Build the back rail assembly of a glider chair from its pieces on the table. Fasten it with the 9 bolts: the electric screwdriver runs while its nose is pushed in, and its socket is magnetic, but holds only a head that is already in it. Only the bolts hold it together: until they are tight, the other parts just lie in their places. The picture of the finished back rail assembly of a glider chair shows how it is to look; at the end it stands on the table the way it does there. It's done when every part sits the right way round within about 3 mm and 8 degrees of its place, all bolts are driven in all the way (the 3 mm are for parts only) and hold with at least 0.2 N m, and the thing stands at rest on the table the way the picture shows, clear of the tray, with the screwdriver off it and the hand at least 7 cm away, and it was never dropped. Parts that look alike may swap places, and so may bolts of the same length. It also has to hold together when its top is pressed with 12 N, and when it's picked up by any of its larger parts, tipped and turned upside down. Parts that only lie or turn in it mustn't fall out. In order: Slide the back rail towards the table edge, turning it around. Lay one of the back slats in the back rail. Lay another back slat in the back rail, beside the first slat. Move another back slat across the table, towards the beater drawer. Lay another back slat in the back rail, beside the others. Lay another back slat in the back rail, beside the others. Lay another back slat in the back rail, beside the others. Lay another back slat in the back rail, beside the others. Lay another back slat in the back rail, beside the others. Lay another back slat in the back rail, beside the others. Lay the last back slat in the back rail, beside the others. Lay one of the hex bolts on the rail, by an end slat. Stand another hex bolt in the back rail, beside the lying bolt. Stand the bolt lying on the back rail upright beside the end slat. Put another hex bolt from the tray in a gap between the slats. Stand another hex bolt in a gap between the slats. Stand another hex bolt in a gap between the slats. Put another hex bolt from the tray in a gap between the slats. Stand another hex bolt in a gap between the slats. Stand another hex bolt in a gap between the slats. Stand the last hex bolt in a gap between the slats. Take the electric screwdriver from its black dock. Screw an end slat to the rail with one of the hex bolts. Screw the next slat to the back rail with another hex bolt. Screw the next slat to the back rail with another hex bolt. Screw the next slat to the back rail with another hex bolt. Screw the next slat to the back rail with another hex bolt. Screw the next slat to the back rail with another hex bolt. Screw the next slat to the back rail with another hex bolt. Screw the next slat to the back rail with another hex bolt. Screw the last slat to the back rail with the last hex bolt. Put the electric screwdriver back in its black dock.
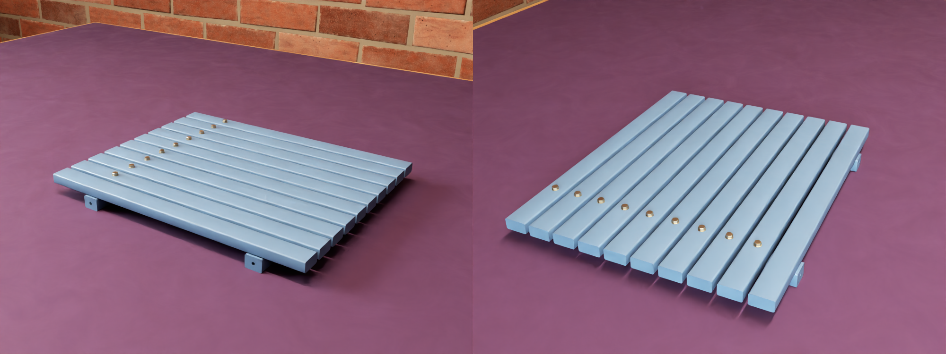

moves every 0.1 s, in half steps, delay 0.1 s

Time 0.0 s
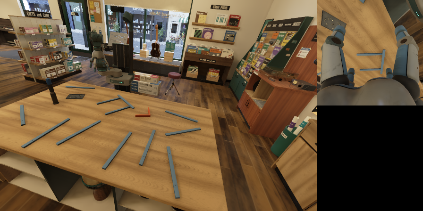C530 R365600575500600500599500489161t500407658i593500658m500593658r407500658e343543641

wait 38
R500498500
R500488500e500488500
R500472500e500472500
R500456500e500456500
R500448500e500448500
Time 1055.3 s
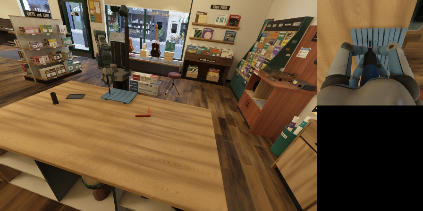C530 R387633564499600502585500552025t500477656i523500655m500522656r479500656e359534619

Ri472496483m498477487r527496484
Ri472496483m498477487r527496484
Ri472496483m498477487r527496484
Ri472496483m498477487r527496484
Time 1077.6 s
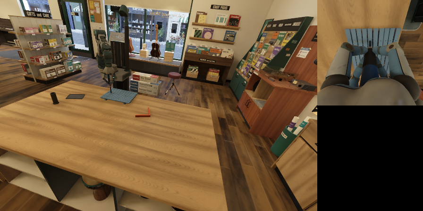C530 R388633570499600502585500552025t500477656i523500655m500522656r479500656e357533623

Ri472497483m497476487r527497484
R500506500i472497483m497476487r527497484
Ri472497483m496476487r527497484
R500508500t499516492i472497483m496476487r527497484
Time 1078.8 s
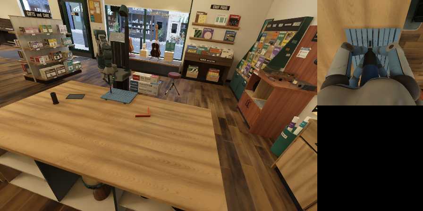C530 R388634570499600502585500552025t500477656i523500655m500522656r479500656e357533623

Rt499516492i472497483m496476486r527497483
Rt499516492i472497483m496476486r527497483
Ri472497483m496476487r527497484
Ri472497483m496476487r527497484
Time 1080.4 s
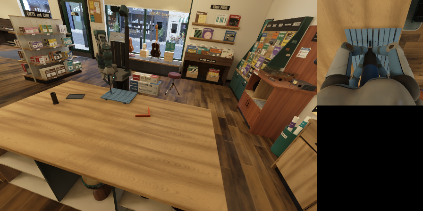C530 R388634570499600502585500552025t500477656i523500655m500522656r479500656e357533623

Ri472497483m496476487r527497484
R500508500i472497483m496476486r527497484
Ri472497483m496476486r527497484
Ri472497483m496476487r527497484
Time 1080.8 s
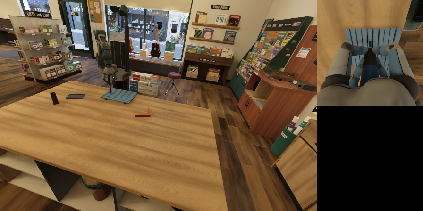C530 R388634570499600502585500552025t500477656i523500655m500522656r479500656e358533623

Ri472497483m496476487r527497484
Ri472497483m496476486r527497484
Ri472497483m496476486r527497484
R498508500i472497483m496476486r527497484
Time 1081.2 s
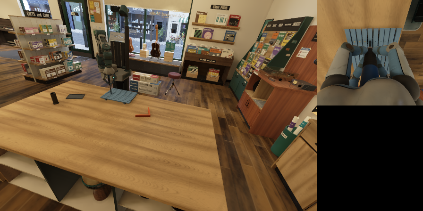C530 R388634570499600502585500552025t500477656i523500655m500522656r479500656e358533623

Ri472497483m496476487r527497484
Ri472497483m496476487r527497484
Ri472497483m496476486r527497484
R500508500i472497483m496476486r527497484
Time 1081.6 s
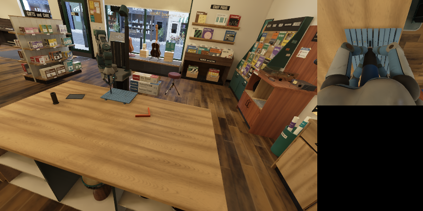C530 R388635570499600502585500553025t500477656i523500655m500522656r479500656e358533623

Ri472497483m496476486r527497484
Ri472497483m496476486r527497484
Ri472497483m496476486r527497484
Ri472497483m496476486r527497484
Ri472497483m496476486r527497484
Ri472497483m496476486r527497484
Ri472497483m496476486r527497484
Ri472497483m496476486r527497484
Ri472497483m496476486r527497484
Ri472497483m496476486r527497484
Ri472497483m496476486r527497484
Ri472497483m496476486r527497484
Ri472497483m496476486r527497484
Ri472497483m496476486r527497484
Ri472497483m496476486r527497484
Ri472497483m496476486r527497484
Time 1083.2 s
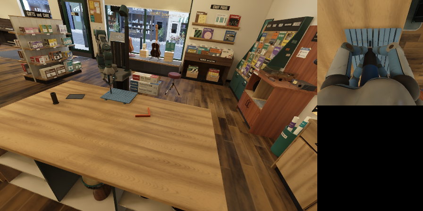C530 R388635570499600502585500552025t500477656i523500655m500522656r479500656e358533623

Ri472497483m496476486r527497484
R498506500i472497483m496476486r527497484
R500502500i472497483m496476486r527497484
R500498498i472497483m496476486r527497484
R500494498i472497483m496476486r527497484
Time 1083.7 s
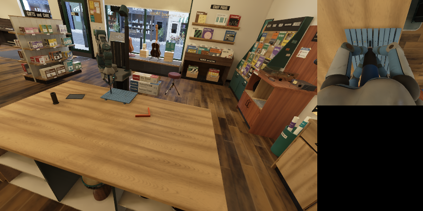C530 R388634570499600502585500552025t500477656i523500655m500522656r479500656e358533623

R500494500i472497483m496476486r527497484
R500492500i472497483m496476486r527497484
R500490502i472497483m496476486r527497484
R500486500t499516492i472497483m496476486r527497484
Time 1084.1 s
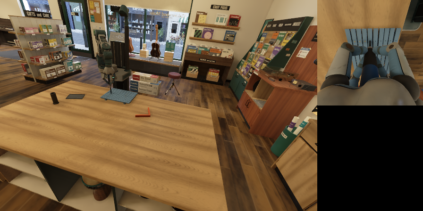C530 R388633570499600502585500552025t500477656i523500655m500522656r479500656e357533623

R500490500t499516492i472497483m496476486r527497484
R500494500t499516492i472497483m496476486r527497484
Rt499516492i472497483m496476486r527497484
Rt499516492i472497483m496476486r527497484
Rt499516492i472497483m496476486r527497484
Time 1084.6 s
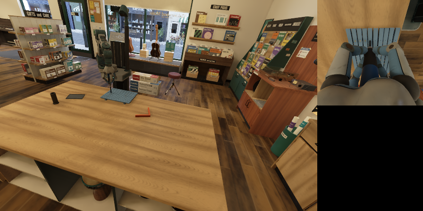C530 R388632570499600502585500552025t500477656i523500655m500522656r479500656e357532624

Rt499516492i472497483m496476486r527497484
Rt499516492i472497483m496476486r527497484
Rt499516492i472497483m496476486r527497484
Rt499516492i472497483m496476486r527497484
Rt499516492i472497483m496476486r527497484
Rt499516492i472497483m496476486r527497484
Rt499516492i472497483m496476486r527497484
Rt499516492i472497483m496476486r527497484
Rt499516492i472497483m496476486r527497484
R510498498t499516492i472497483m496476486r527497484
R530498494t499516492i472497483m496476486r527497484
R557498489t499516492i472497483m496476486r527497484
R582498481t499516492i472497483m496476486r527497484
R595498478t499516492i472497483m496476486r527497484
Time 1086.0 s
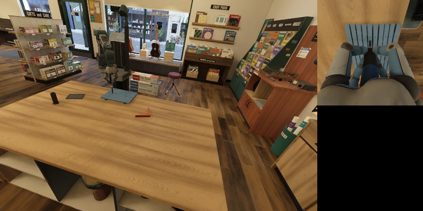C530 R395631569499600502585500552025t500477656i523500655m500522656r479500656e361533622

R598496479t499516492i472497483m496476486r527497484
R598496479t499516492i472497483m496476486r527497484
R598498479t499516492i472497483m496476486r527497484
R588498480t499516492i472497483m496476486r527497484
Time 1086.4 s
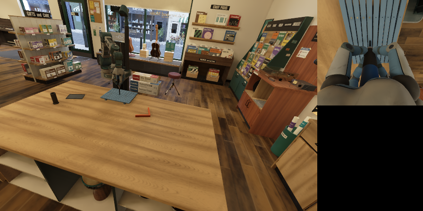C530 R415631564499600502585500552025t500477656i523500655m500522656r479500656e375536614

R566498485t499516492i472497483m496476486r527497484
R541496490t499516492i472497483m496476486r527497484
R517496496t499516492i472497483m496476486r527497484
Rt499516492i472497483m496476486r527497483
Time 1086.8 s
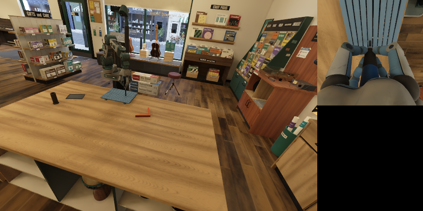C530 R430631561498600502585500552025t500477656i523500655m500522656r479500656e386540610

Rt499516492i472497483m496476486r527497483
Rt499516492i472497483m496476486r527497484
Rt499516492i472497483m496476486r527497484
Rt499516492i472497483m496476486r527497484
Rt499516492i472497483m496476486r527497483
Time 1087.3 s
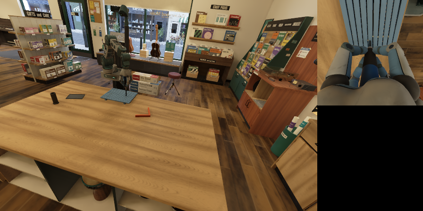C530 R431631561499600502585500552025t500477656i523500655m500522656r479500656e386540610

Rt499515492i472497483m496476486r527497483
Rt499515492i472497483m496476486r527497484
Rt499516492i472497483m496476486r527497484
Rt499516492i473497483m496476486r527497483
Rt499516492i472497483m496476486r527497483
Rt499516492i472497483m496476486r527497483
Rt499516492i473497483m496476486r527497484
Rt499516492i473497483m496476486r527497484
Rt499516492i473497483m496476486r527497483
Rt499516492i473497483m496476486r527497483
Rt499516492i473497483m496476486r527497483
Rt499516492i473497483m496476486r527497483
Rt499516492i473497483m496476486r527497483
Rt499516492i473497483m496476486r527497483
Rt499516492i473497483m496476486r527497483
Rt499516492i473497483m496476486r527497483
Rt499516492i473497483m496476486r527497483
Rt499516492i473497483m496476486r527497483
Rt499516492i473497483m496476486r527497483
Rt499516492i473497483m496476486r527497483
Rt499516492i473497483m496476486r527497483
Rt499516492i473497483m496476486r527497483
Rt499516492i473497483m496476486r527497483
Rt499516492i473497483m496476486r527497483
R497500495t499516492i473497483m496476486r527497483
R493500489t499516492i473497483m496476486r527497483
R493502487t499516492i473497483m496476486r527497483
R496504491t499516492i473497483m496476486r527497483
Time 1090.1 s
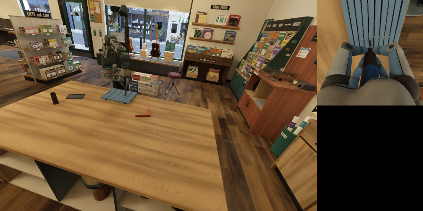C530 R430632559499600502585500552025t500477656i523500655m500522656r479500656e386541609

Rt499516492i473497483m496476486r527497483
R500502500t499516492i473497483m496476486r527497483
Rt499516492i473497483m496476486r527497483
R498502500t499516492i473497483m496476486r527497483
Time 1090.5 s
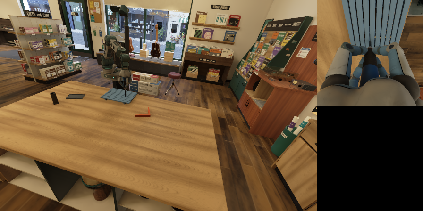C530 R430633558499600502585500552025t500477656i523500655m500522656r479500656e386541608

R498504500t499516492i473497483m496476486r527497483
R499504502t499516492i473497483m496476486r527497483
R500506502t499516492i473497483m496476486r527497483
R500510500t499516492i473497483m496476486r527497483
